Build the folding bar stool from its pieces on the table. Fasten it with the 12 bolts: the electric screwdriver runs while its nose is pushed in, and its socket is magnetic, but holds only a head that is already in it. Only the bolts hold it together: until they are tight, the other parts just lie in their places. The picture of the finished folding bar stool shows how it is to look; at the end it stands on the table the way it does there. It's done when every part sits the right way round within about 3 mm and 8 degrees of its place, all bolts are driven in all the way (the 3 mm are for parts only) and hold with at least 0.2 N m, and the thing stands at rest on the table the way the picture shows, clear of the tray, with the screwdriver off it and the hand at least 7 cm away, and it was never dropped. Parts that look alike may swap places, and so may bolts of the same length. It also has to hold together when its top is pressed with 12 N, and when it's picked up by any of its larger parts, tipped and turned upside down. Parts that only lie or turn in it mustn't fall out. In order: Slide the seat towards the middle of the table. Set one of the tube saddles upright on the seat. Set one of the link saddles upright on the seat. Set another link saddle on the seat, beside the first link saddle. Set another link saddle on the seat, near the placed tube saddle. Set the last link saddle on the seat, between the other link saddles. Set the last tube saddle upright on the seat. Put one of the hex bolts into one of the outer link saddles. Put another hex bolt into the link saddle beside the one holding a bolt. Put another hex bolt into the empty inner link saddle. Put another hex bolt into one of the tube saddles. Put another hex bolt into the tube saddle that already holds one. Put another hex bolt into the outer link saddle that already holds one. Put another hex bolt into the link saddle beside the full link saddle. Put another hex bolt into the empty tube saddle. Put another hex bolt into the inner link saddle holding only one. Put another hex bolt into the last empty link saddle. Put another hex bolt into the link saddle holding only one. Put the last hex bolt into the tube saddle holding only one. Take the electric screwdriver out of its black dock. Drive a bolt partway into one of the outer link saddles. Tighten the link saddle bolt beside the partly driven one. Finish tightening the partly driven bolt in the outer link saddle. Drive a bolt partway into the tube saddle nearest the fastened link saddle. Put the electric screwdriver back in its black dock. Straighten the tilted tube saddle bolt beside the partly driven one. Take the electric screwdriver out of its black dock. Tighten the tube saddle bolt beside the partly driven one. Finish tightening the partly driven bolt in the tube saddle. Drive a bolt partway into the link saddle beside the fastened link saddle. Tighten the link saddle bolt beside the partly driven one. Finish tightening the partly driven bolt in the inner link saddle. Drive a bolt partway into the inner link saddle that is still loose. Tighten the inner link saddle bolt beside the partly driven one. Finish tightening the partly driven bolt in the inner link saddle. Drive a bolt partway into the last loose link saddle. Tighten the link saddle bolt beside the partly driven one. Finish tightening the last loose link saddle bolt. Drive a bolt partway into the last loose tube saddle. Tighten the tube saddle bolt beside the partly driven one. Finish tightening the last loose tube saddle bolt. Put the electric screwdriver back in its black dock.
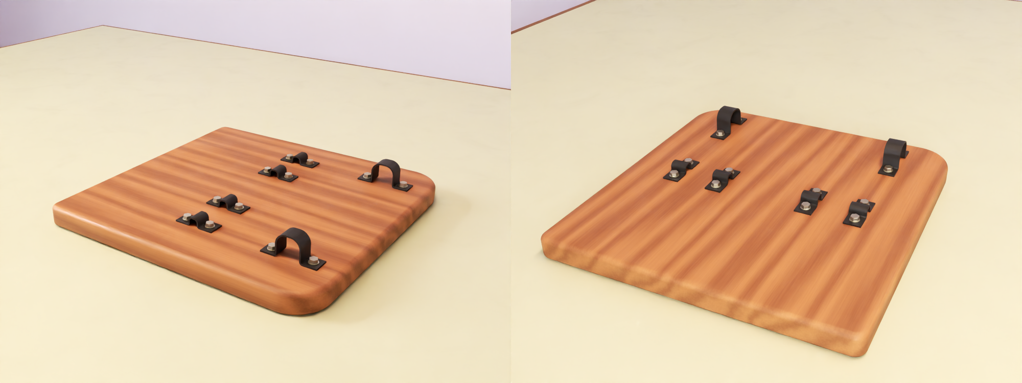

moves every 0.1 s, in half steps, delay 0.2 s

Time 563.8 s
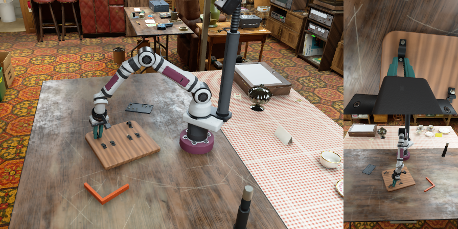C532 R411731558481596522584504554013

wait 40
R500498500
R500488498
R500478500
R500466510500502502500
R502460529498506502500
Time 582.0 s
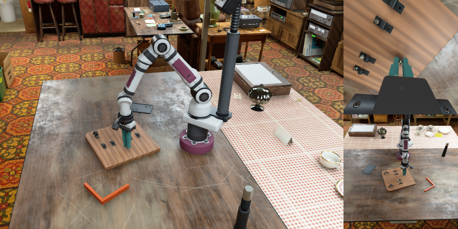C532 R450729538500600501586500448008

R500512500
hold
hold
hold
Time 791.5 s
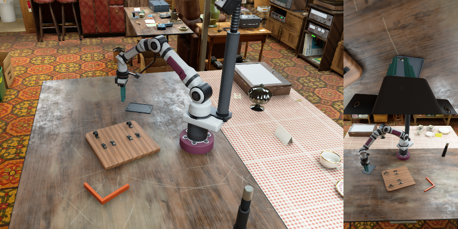C532 R433719633496600505513496599015

R463480406499510506500
R472482404497510505500
R481482402496510507500
R486484397497510505500
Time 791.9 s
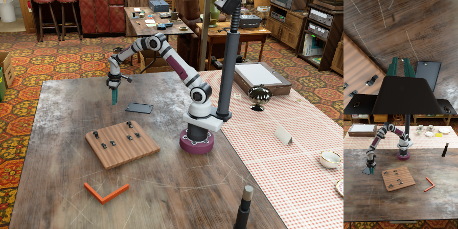C532 R424715614491599506521495598015

R492488396495510503500
R498492395493510503500
R509496395493510503500
R514500397494510501500
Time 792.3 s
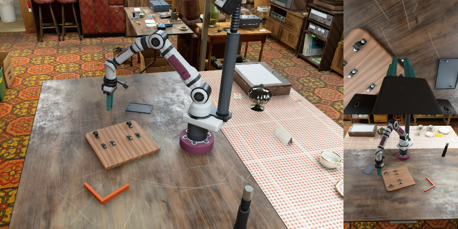C532 R422712592488599506528498596015

R520504400492510498500
R527508404492512498500
R537514406493512496500
R542518409495510495500
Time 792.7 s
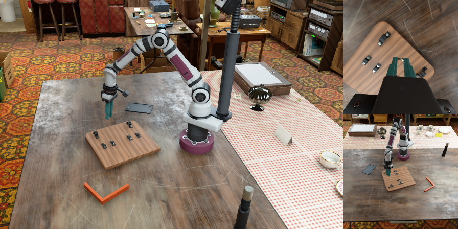C532 R425712571487599503536502593015

R552522413495510493500
R561524417493512492500
R569528421494512490500
R569530429496510489500
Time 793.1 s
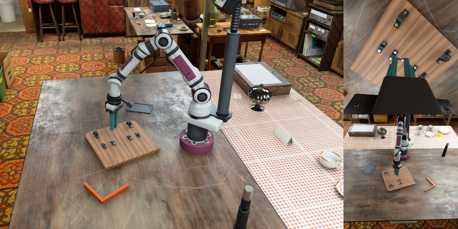C532 R435716552490600502543503590015

R566538443498510489500
R554544459500508490500
R536546475500504492500
R519540490
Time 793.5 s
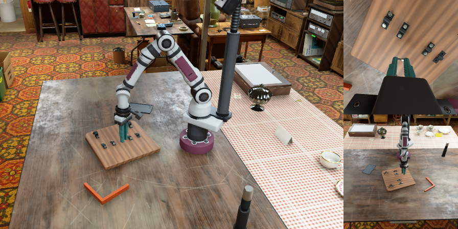C532 R448723538497600501550501586015

R507522497
hold
hold
hold
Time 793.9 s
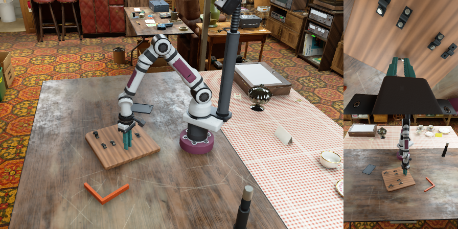C532 R452729536500600501551499586015

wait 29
R500506500
R500512500
R500514500
R500510500
R498506500
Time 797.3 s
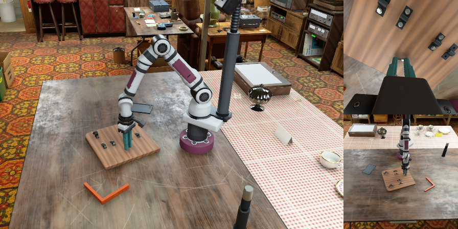C532 R452730536500600501551499586015

hold
R500500500
hold
hold
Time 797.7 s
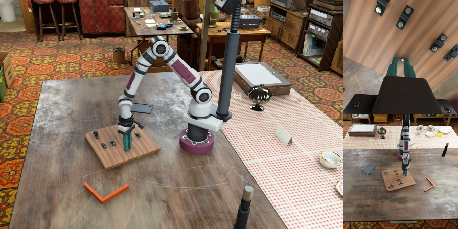C532 R452732536500600501551499586015

R500500500500500500515
R500500500500500500505
hold
hold
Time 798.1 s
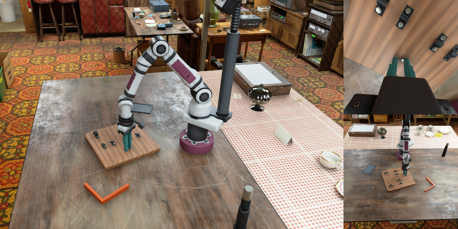C532 R452732536499600501551500586015

hold
hold
hold
hold
